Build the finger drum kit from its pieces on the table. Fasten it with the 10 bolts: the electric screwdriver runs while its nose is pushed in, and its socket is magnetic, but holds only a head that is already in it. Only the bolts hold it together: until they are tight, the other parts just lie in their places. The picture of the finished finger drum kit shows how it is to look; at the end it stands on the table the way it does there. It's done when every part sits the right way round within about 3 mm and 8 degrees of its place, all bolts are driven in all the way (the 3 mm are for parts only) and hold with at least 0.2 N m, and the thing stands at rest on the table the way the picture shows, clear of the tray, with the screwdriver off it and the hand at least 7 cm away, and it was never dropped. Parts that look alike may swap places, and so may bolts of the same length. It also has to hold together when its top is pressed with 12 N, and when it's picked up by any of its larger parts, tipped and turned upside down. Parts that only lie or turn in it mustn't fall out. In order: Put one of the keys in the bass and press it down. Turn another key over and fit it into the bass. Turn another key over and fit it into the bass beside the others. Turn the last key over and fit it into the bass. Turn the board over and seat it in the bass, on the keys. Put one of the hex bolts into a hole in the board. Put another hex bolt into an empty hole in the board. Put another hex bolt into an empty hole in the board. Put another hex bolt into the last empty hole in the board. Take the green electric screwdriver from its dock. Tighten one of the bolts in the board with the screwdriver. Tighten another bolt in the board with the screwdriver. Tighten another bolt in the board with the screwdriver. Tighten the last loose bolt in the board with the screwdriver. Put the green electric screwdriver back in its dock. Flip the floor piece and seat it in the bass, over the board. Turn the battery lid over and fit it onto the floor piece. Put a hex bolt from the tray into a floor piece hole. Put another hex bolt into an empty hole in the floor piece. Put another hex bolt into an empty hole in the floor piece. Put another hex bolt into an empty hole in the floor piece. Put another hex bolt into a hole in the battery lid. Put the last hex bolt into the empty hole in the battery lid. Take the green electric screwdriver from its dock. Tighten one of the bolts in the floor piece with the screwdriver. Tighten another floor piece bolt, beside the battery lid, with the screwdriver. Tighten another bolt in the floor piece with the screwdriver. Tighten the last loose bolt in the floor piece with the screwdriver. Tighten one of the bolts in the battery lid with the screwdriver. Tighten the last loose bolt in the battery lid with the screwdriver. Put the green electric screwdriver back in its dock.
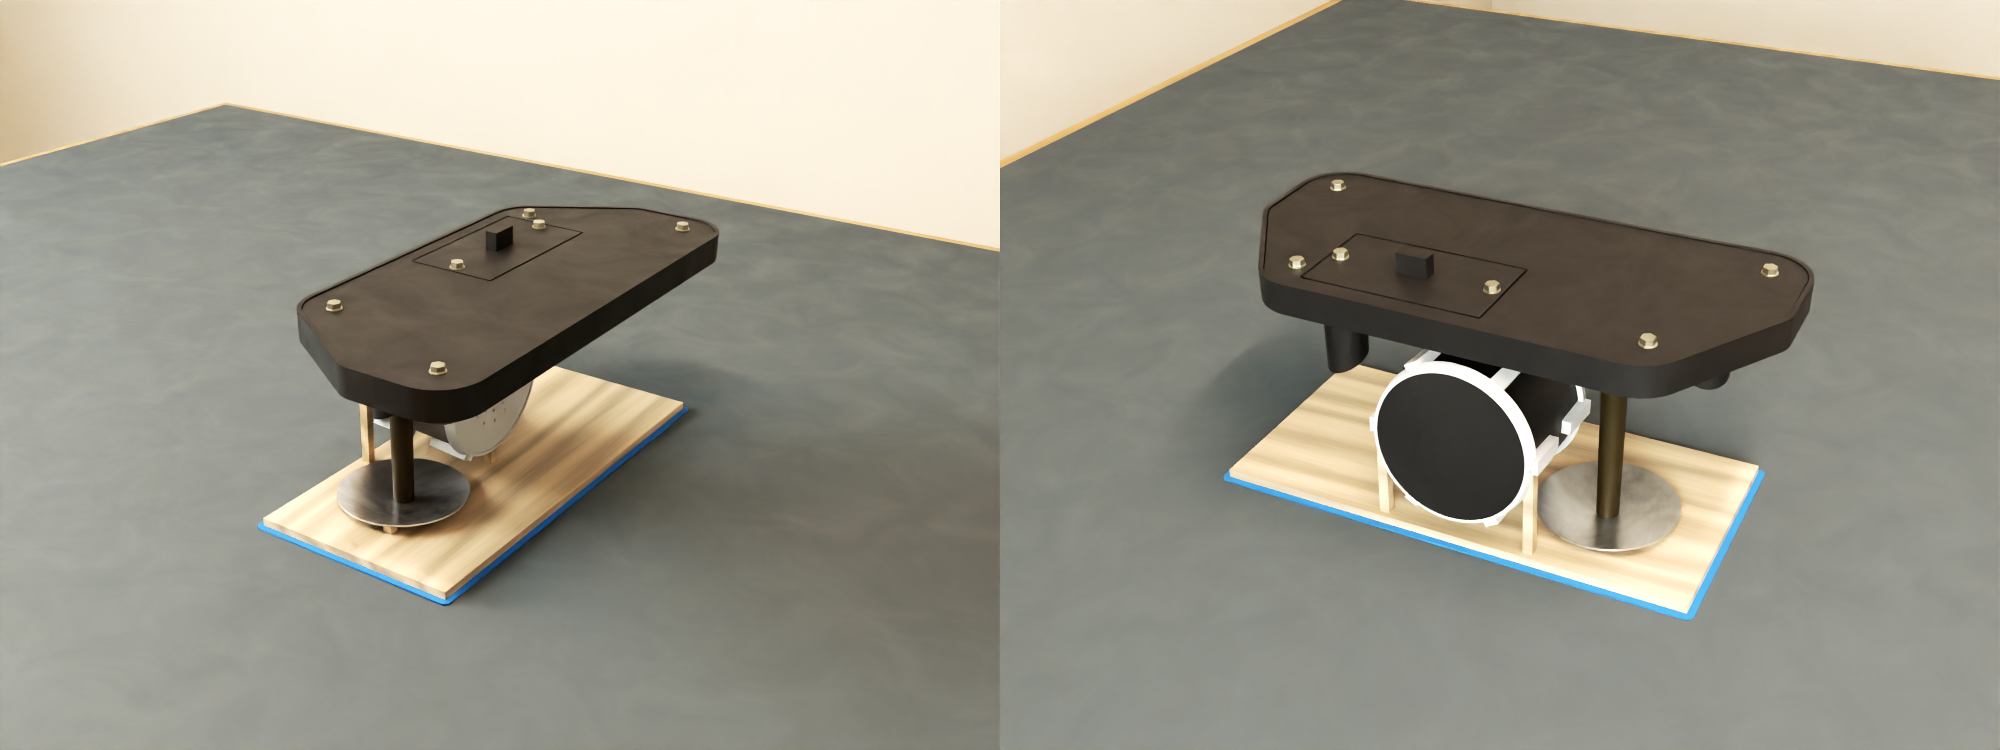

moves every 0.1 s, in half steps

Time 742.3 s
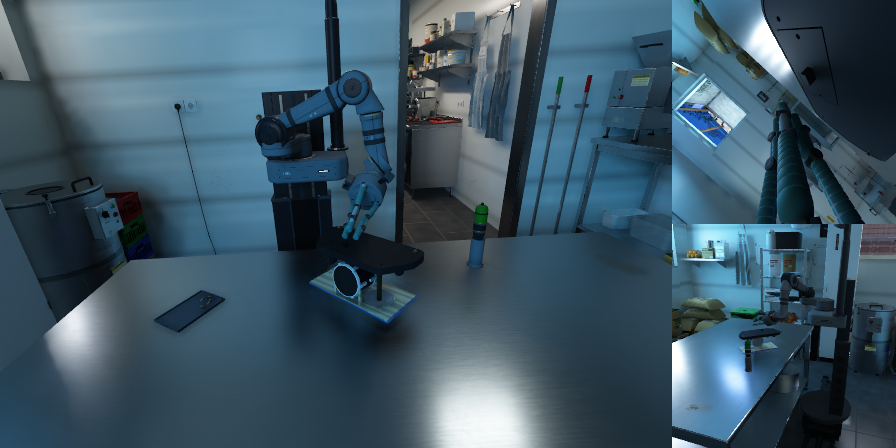C522 R502580436462538415514593535018e514496504

R396518500513554485500
R398518501513560481500
R401516503512564477500e449484439
R407518504509566474500
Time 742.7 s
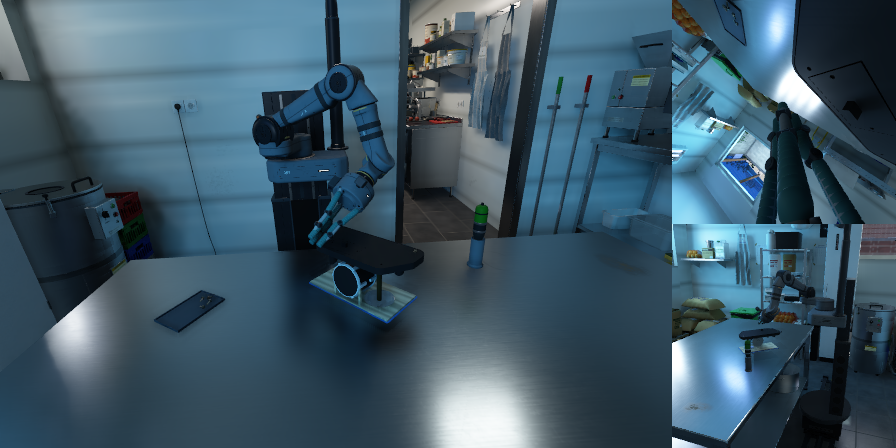C522 R480584437436552443543585530018e506492492

R409518503506566470538
R413516505502566469500
R417516504500568469500
R417514504500568469500
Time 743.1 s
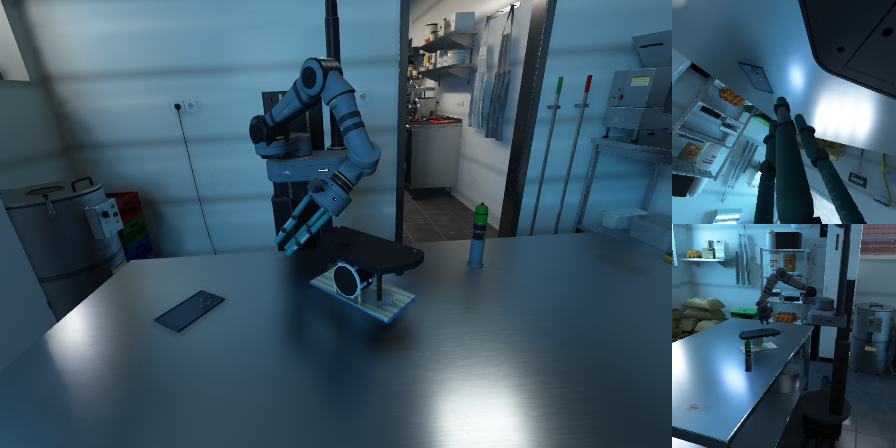C522 R461587438430569480570571501039e491489479

R421514503498568470500
R421514503494570471500
R421514503490570471500e392496468
R419514503488570472500
